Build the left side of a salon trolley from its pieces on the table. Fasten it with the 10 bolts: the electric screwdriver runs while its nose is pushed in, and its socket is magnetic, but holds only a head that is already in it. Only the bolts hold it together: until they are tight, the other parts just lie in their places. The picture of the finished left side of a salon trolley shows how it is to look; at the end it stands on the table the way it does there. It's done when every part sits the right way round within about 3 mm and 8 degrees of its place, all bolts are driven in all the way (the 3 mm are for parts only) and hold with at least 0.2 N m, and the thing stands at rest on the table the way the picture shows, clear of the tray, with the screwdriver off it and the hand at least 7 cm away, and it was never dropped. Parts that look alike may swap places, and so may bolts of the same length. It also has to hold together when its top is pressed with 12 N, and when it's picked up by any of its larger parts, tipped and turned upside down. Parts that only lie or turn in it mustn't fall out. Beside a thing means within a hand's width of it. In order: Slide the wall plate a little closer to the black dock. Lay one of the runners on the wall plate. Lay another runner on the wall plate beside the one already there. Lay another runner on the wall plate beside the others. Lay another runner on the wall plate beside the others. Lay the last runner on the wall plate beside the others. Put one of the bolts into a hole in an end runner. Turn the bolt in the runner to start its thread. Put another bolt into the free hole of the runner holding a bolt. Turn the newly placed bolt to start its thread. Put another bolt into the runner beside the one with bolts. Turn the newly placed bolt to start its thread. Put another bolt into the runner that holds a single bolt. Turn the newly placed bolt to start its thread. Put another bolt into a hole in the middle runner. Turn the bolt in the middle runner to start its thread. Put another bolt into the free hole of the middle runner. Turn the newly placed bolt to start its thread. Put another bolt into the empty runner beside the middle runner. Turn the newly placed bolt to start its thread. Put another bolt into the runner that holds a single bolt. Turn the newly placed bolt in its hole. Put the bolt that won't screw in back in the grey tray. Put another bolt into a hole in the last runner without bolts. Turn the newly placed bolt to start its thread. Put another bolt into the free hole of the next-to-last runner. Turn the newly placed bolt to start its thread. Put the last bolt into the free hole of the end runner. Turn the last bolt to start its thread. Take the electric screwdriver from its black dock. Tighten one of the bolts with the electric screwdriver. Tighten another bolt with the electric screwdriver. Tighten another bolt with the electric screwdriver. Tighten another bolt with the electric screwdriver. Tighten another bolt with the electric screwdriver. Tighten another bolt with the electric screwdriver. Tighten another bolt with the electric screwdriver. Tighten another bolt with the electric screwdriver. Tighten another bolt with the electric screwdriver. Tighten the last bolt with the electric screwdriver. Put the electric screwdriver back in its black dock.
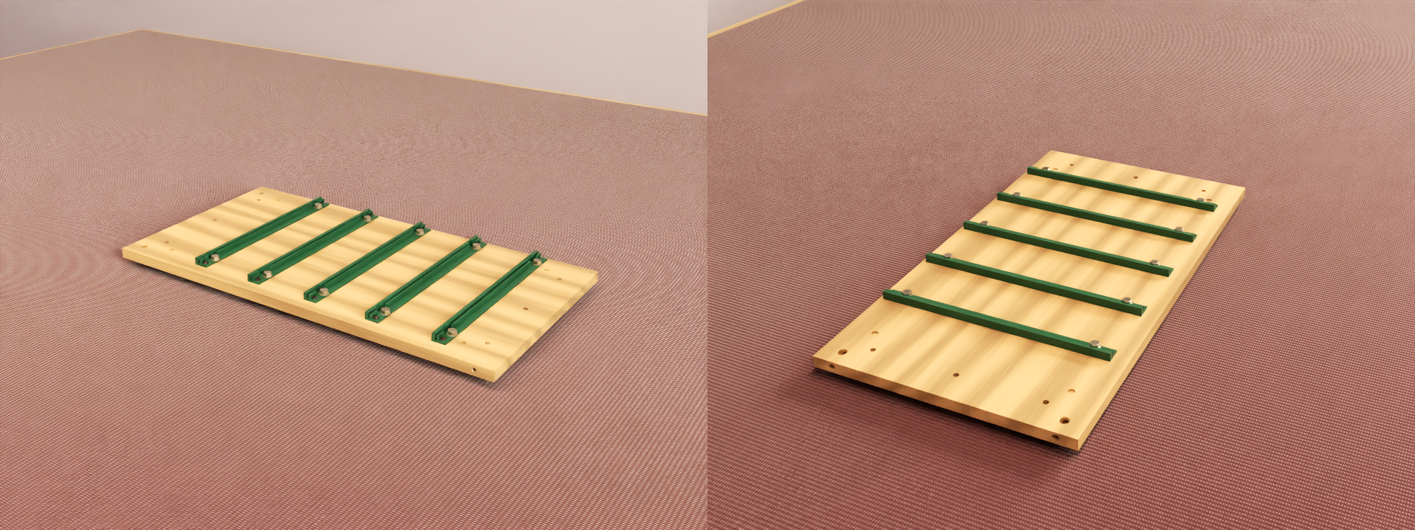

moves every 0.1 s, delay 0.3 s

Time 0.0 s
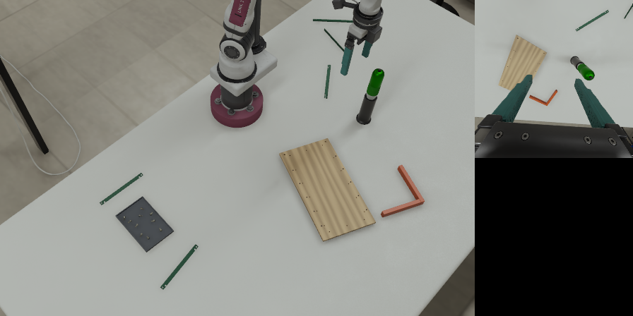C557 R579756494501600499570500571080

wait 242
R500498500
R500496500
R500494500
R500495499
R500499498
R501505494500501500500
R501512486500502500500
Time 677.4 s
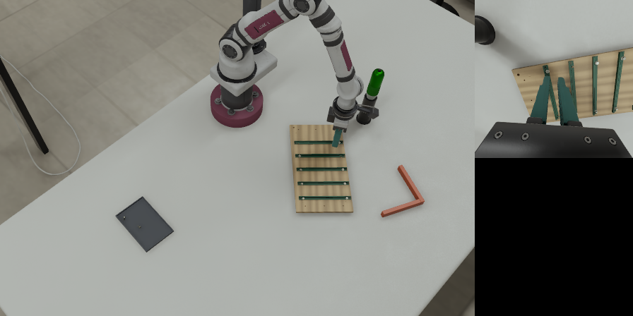C557 R577828478500600500481500402014

R498501494499495500500
R499501498
hold
hold
hold
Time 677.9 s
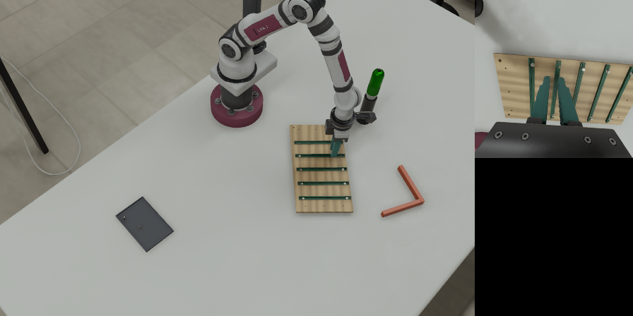C557 R575829472500600500501500400014

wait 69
R500502499
R500505499500499500500
R500506499
R500505499
hold
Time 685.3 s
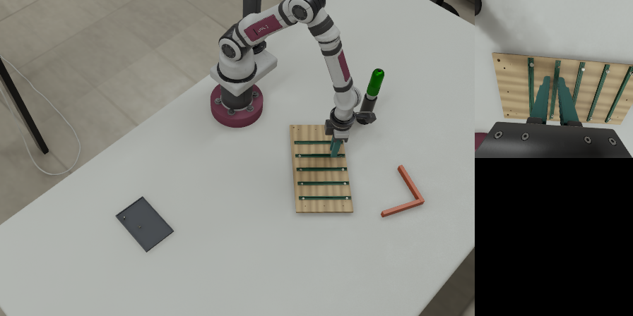C557 R575830472500600499501499400014

R500502500
R500501500500500500496
hold
R500500500500500500496
hold
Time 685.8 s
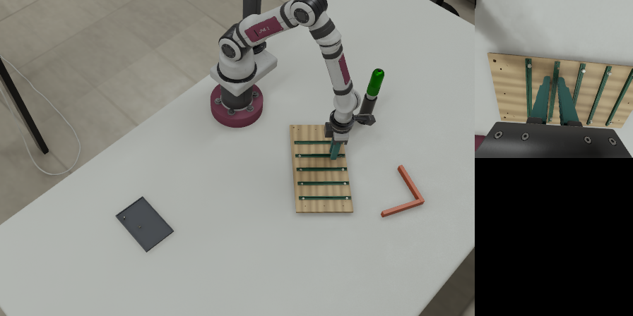C557 R575832471500600499502499400014

R500500500500500500497
hold
R500500500500500500497
hold
hold
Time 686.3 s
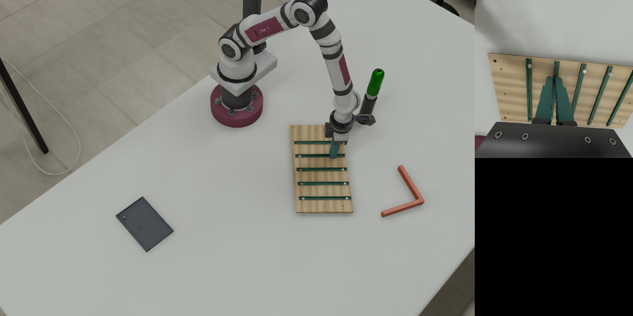C557 R575832471500600499502499400005

R500500501500500500505
hold
hold
R500500502
hold
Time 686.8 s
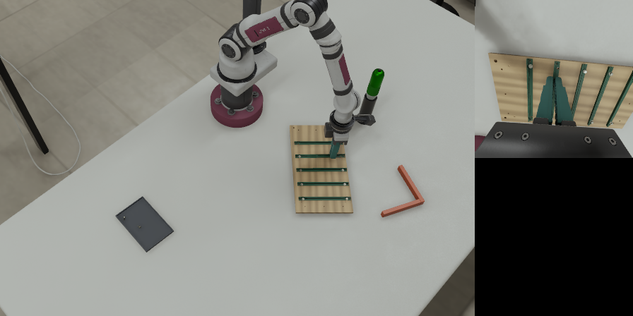C557 R575832472500600499502499400004

R500501501
R500502500
hold
hold
hold
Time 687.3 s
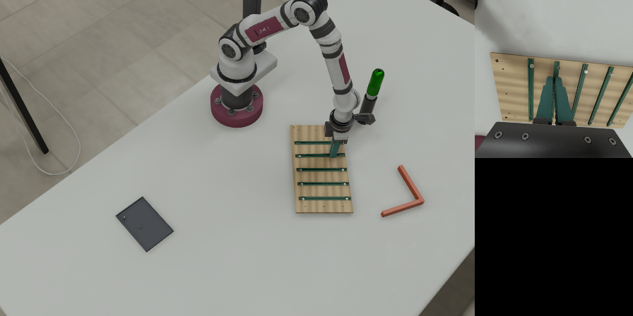C557 R575832472500600499502499400004

hold
hold
hold
hold
hold
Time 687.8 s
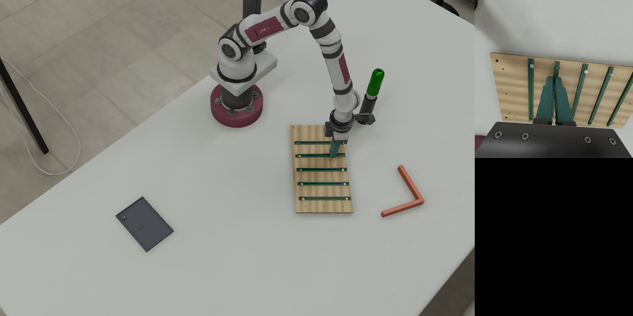C557 R575832472500600499502499400004

hold
hold
hold
hold
hold
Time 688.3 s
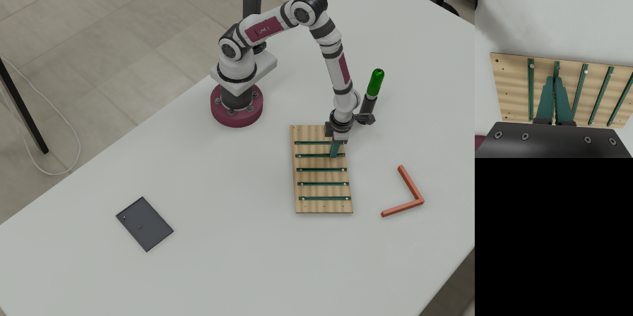C557 R575832472500600499502499400004

hold
hold
hold
hold
hold
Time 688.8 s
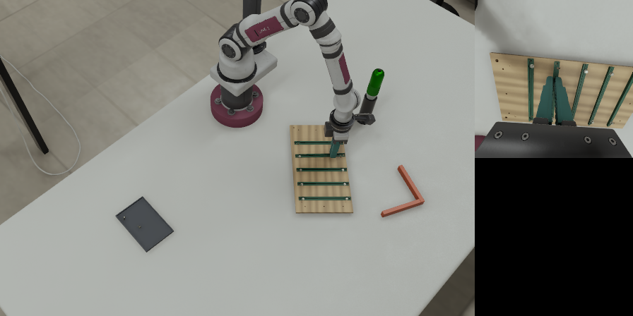C557 R575832472500600499502499400004

hold
hold
hold
hold
hold
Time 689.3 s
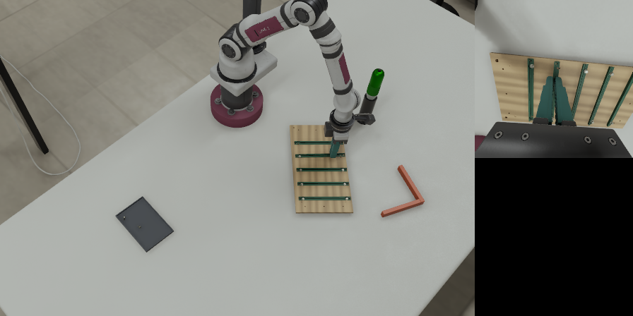C557 R575832472500600499502499400004

hold
hold
hold
hold
hold
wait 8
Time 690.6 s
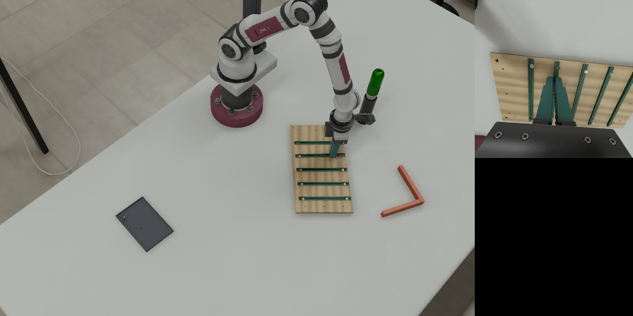C557 R575832472500600499502499400004

hold
hold
hold
hold
hold
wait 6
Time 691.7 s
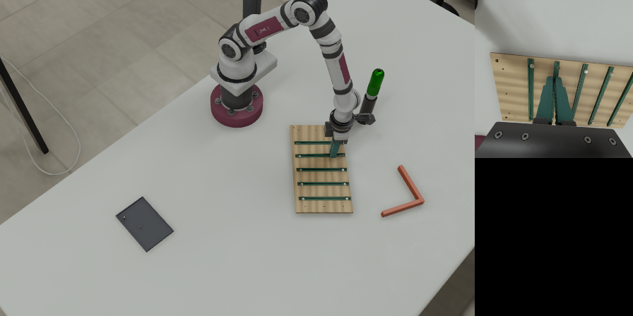C557 R575832472500600499502499400004

hold
hold
hold
hold
hold
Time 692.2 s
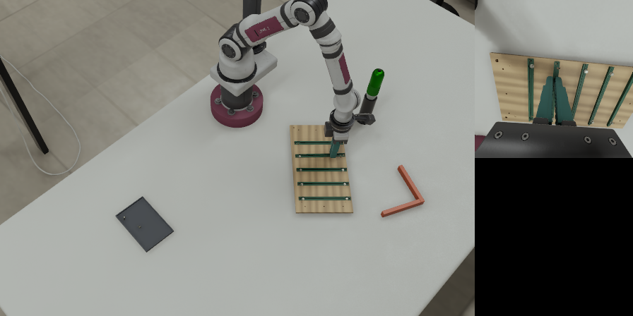C557 R575832472500600499502499400004

hold
hold
hold
hold
hold
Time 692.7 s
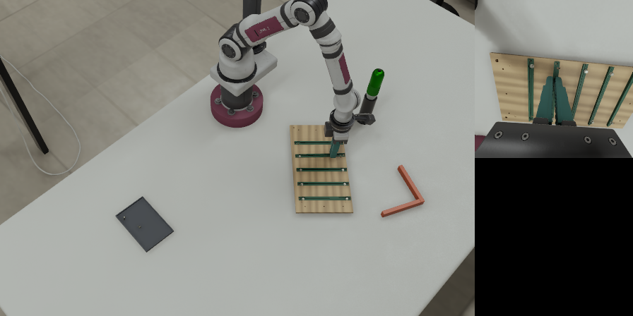C557 R575832472500600499502499400004

hold
hold
hold
hold
hold
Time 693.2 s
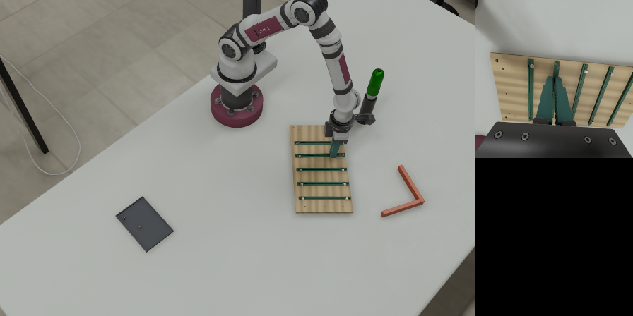C557 R575832472500600499502499400004

hold
hold
hold
hold
hold
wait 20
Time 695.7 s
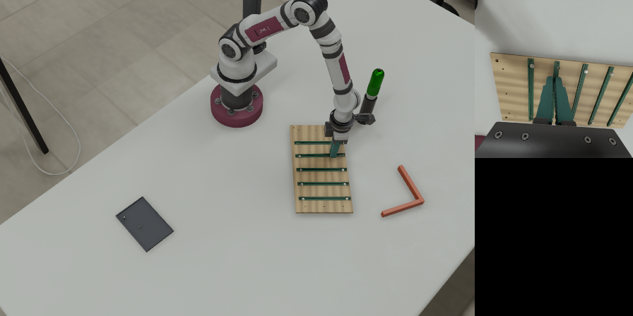C557 R575832472500600499502499400004

hold
hold
hold
hold
hold
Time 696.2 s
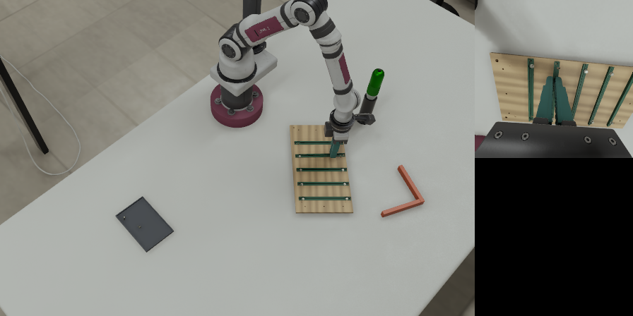C557 R575832472500600499502499400004

hold
hold
hold
hold
hold
hold
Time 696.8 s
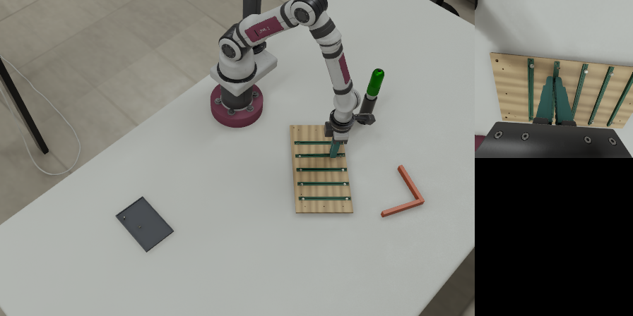C557 R575832472500600499502499400004

hold
hold
hold
hold
hold
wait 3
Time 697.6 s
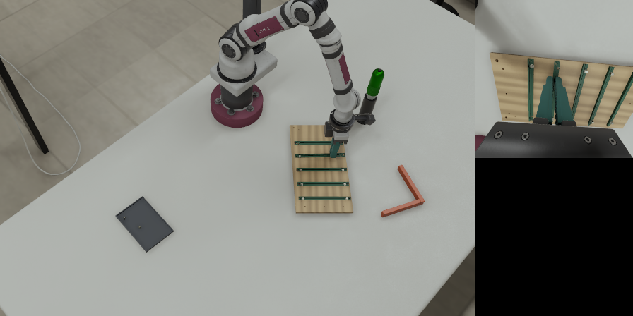C557 R575832472500600499502499400004

hold
hold
hold
hold
hold
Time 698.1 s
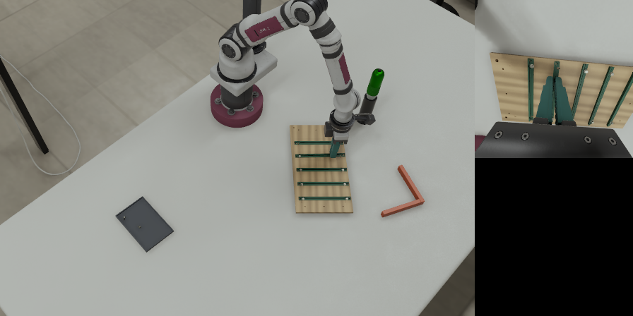C557 R575832472500600499502499400004

hold
hold
hold
hold
hold
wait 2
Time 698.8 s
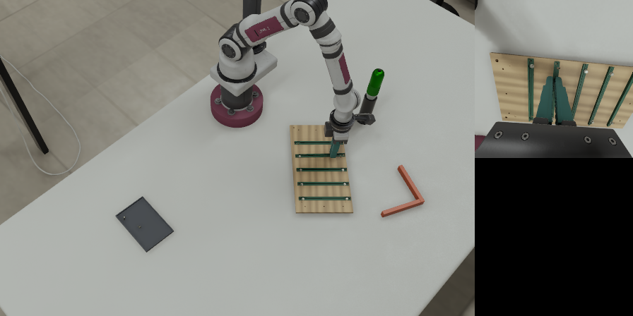C557 R575832472500600499502499400004

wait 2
R499500500
hold
R499499499500501500500
R500500499500502500500
R500500499
R500500499
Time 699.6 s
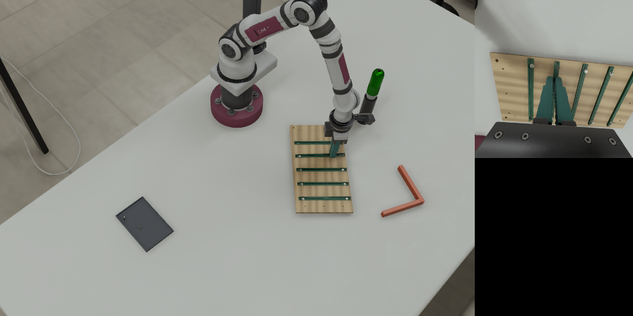C557 R575831472500600499502499400004

hold
hold
hold
hold
hold
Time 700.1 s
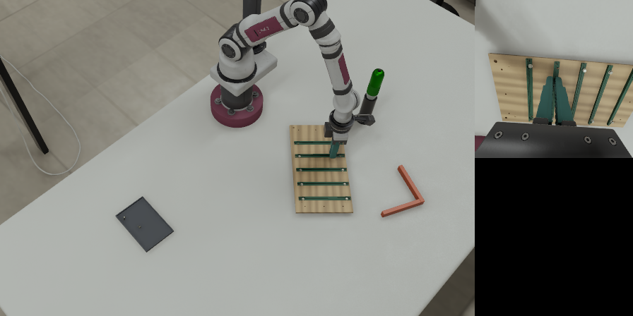C557 R575831471500600499500499400004

hold
hold
hold
hold
hold
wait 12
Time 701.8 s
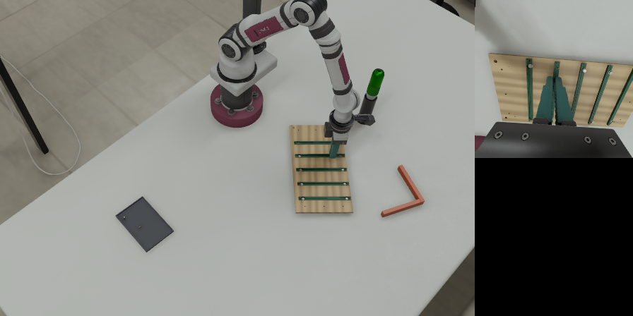C557 R575831471500600499500499400004

hold
hold
hold
hold
hold
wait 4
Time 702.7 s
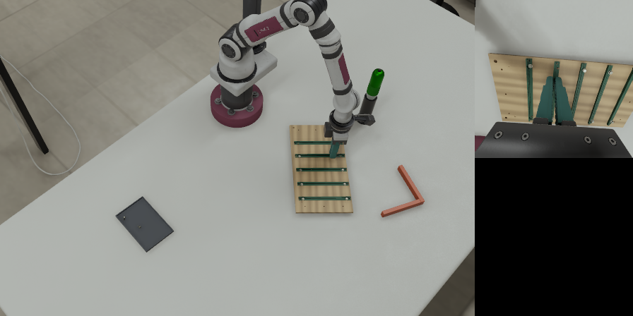C557 R575831471500600499500499400004

hold
hold
hold
hold
hold
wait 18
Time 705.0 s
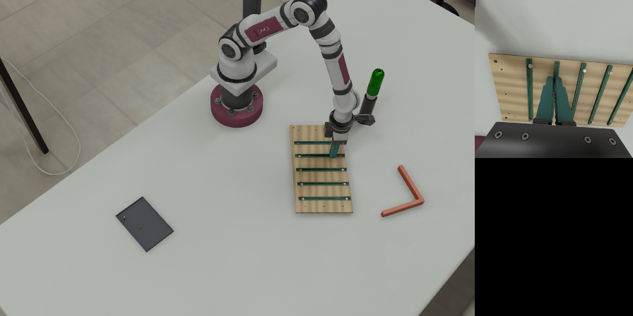C557 R575831471500600499500499400004

hold
hold
hold
hold
hold
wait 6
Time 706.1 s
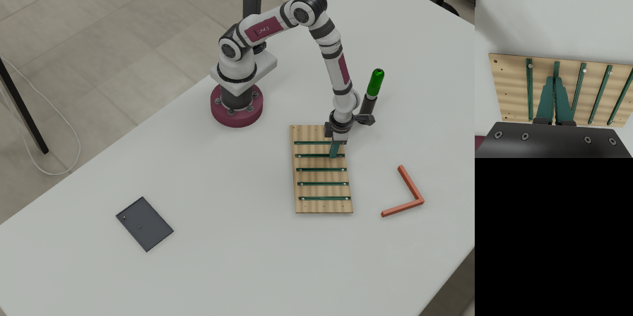C557 R575831471500600499500499400004

hold
hold
hold
hold
hold
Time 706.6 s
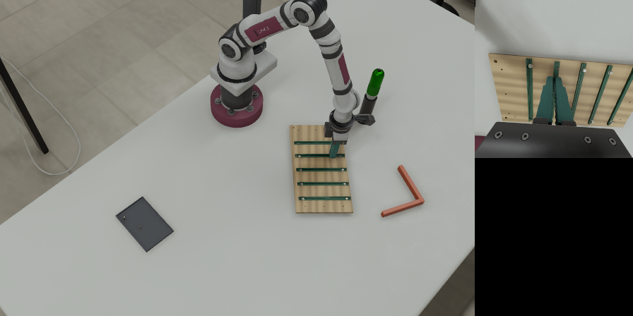C557 R575831471500600499500499400004

hold
hold
hold
hold
hold
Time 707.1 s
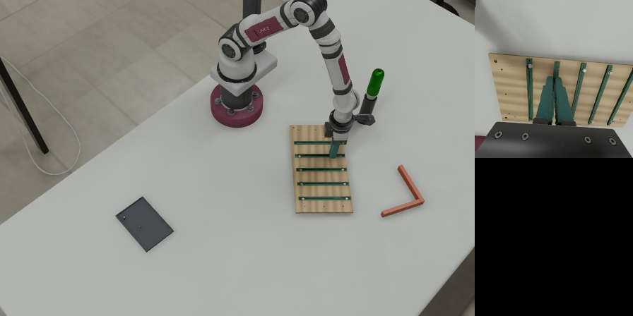C557 R575831471500600499500499400004

R501500500
R501501500
hold
R500501500
R500502500
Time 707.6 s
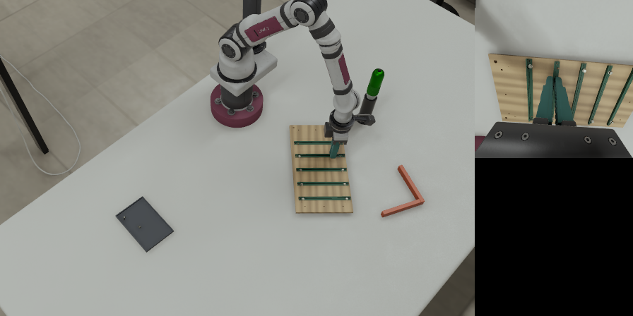C557 R575832471500600499500499400004

hold
hold
hold
hold
hold
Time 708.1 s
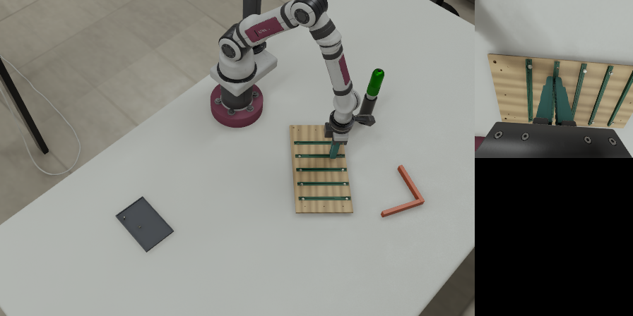C557 R575832471500600499500499400004

hold
hold
hold
hold
hold
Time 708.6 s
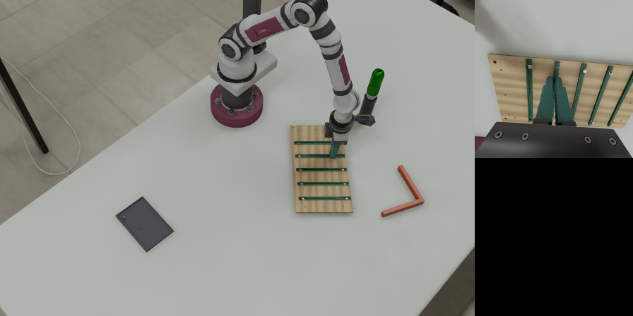C557 R575832471500600499500499400004

hold
hold
hold
hold
hold
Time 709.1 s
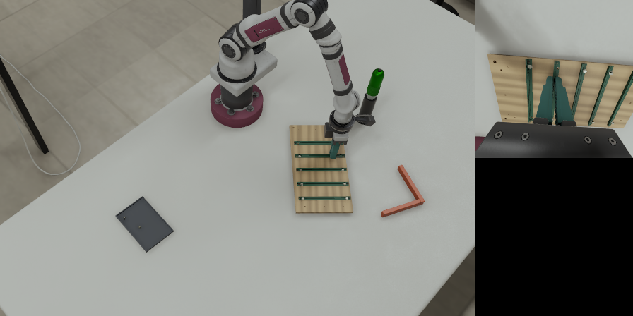C557 R575832471500600499500499400004

hold
hold
hold
hold
hold
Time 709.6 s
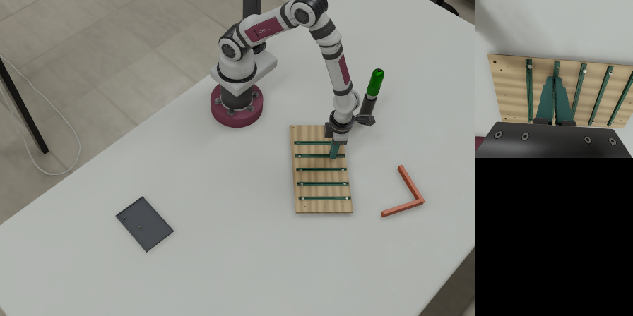C557 R575832471500600499500499400004

hold
hold
hold
hold
hold
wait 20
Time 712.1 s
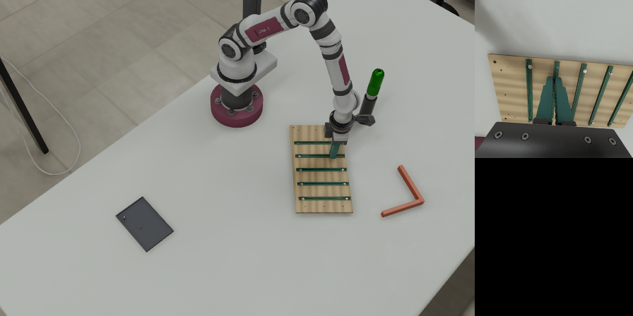C557 R575832471500600499500499400004

hold
hold
hold
hold
hold
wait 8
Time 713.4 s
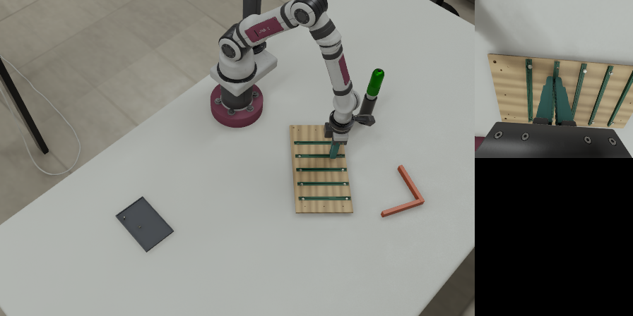C557 R575832471500600499500499400004

hold
hold
hold
hold
hold
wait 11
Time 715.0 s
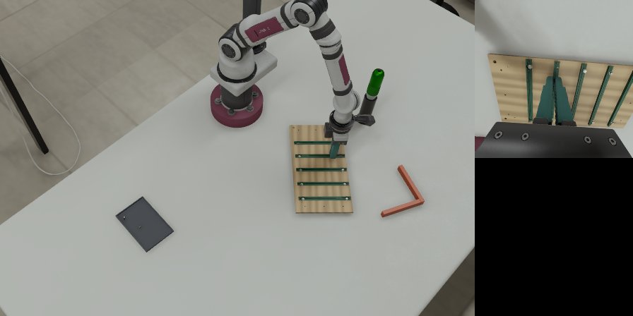C557 R575832471500600499500499400004

hold
hold
hold
hold
hold
R500500500500500500514
